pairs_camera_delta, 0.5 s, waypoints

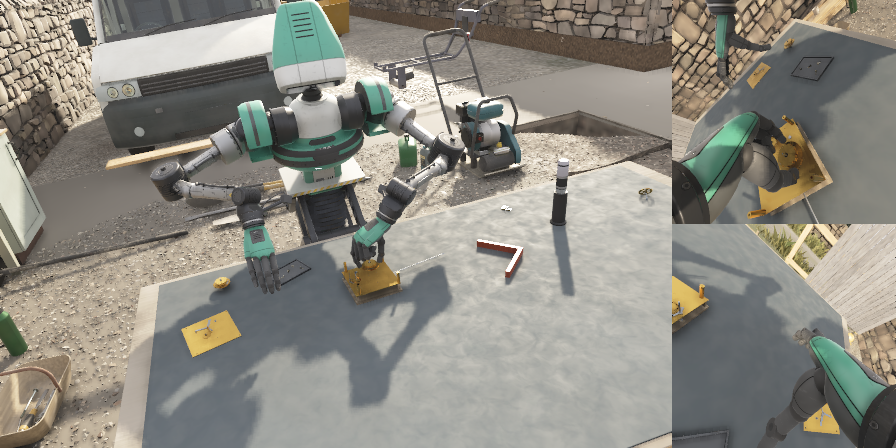R -170 137 1286, 14 87 47, 25 43 -87, 96, tips 15 -36 106, 21 130 107, 4 130 108, -13 131 104, -30 124 85. L 93 104 1351, 13 89 44, 96 -22 17, 28, tips 15 -17 124, 15 -76 125, 6 -44 73, -10 -40 66, -21 -39 59. Base. Camera 1563, -14 -87 -47

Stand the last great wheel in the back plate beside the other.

R: thumb thumb_x=+0 thumb_y=+0 thumb_z=+0 index index_x=+0 index_y=+0 index_z=+0 middle middle_x=+0 middle_y=+0 middle_z=+0 ring ring_x=+0 ring_y=+0 ring_z=+0 little little_x=+0 little_y=+2 little_z=-1 | L: position x=-1 y=-8 z=-4 grip=+1 thumb thumb_x=+0 thumb_y=+0 thumb_z=+0 index index_x=+0 index_y=-1 index_z=+0 middle middle_x=+0 middle_y=+1 middle_z=+1 ring ring_x=+0 ring_y=+0 ring_z=+0 little little_x=+0 little_y=+0 little_z=+0 | base forward=+0 left=+0 turn_left=+0.0
